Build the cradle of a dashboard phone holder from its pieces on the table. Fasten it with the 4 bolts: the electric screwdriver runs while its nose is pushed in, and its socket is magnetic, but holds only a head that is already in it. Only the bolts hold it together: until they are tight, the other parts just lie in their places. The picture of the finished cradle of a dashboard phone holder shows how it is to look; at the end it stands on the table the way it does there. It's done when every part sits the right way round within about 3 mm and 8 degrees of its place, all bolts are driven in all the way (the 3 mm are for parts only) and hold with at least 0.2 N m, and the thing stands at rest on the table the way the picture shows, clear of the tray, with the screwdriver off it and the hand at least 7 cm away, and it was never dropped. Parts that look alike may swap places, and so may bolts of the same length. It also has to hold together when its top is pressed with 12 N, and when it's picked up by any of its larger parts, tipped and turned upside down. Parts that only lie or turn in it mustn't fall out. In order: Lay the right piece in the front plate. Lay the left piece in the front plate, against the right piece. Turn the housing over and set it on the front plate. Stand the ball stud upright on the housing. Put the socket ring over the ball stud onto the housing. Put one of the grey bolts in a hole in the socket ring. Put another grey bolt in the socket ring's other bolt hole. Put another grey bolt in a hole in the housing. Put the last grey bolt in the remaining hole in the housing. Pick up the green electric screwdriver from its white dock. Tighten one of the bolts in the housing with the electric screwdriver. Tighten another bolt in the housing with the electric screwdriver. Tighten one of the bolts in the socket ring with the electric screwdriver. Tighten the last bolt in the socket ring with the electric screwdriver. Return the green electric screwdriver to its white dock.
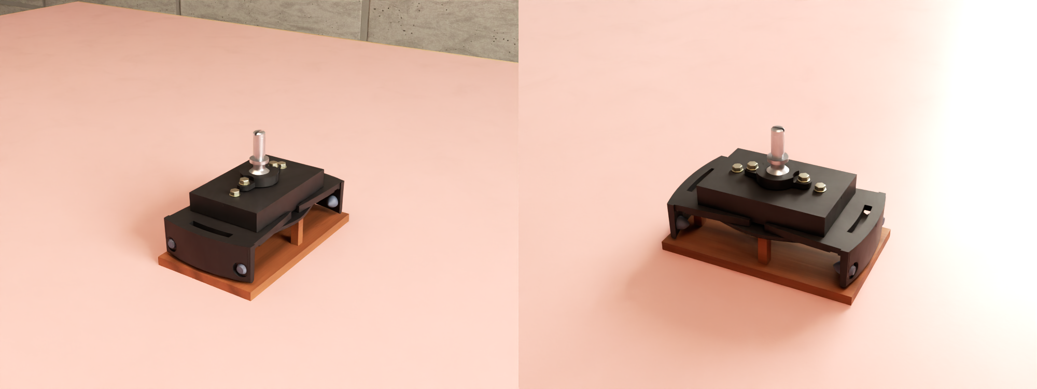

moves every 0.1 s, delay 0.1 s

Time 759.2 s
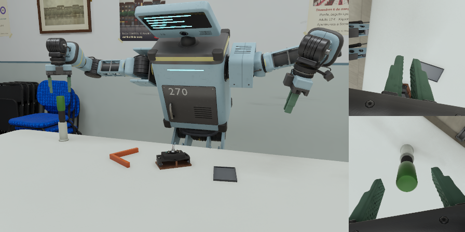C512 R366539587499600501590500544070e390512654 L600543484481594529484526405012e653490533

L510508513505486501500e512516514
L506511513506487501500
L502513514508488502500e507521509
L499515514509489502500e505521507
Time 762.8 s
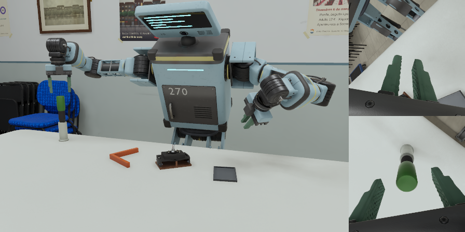C512 R366538587499600501590500544070e390512654 L569560510478570568525572435032e642530519

L478503494506490491540
L466504492509485485540
L458506490512482481534
L453508489513480479500
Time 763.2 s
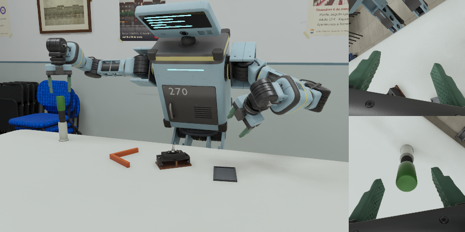C512 R366539587499600501590500544070e390512654 L555562507477565572553571453090e630536511

L450509488513479477500
L449508487513479475500e454504477
L448507487514480475500
L446506487514480475500
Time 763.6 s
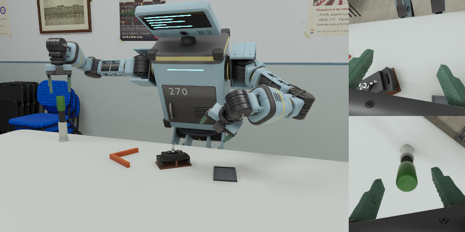C512 R366538587499600501590500544070e390512654 L532566501477558578585551488095e609539501

L447507488514480474500
L449507488513481474500
L456510491512484477500
L464513494510487481500
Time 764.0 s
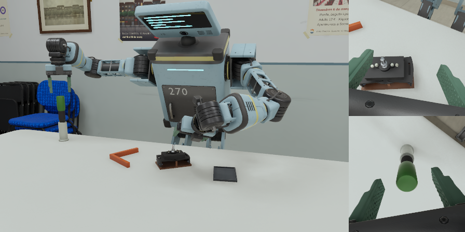C512 R366539587499600501590500544070e390512654 L510569496476550583597513520095e586539496

L475516500506492488500
L485518505503496494500
L492518508501498497500
L496517509e501506503
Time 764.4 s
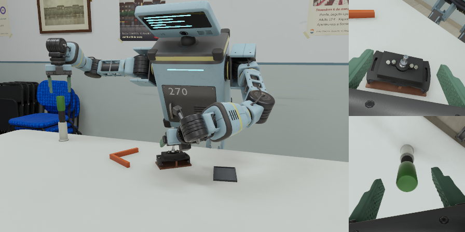C512 R366539587499600501590500544070e390512654 L502577498476548584596499528095e577542498

L498512508
L499508504
L500504502
hold
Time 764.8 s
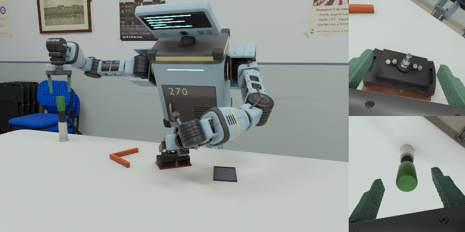C512 R366539587499600501590500544070e390512654 L502581500476548584596499528095e577543498

L500500500
hold
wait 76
R500501499 L500500500500500500496
R501503498 L500501501
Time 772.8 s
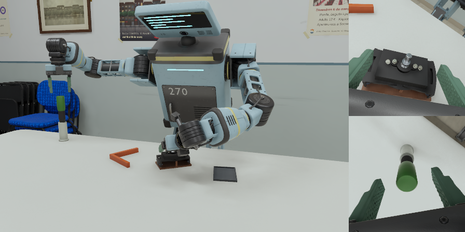C512 R366539587499600501590500544070e390512654 L502581500475548584596499528091e577543498

R501506495e500495500 L499503502501500501497
R502511492 L499505505
R503516492 L498505506501500501500
R502520495 L498506505502501501500
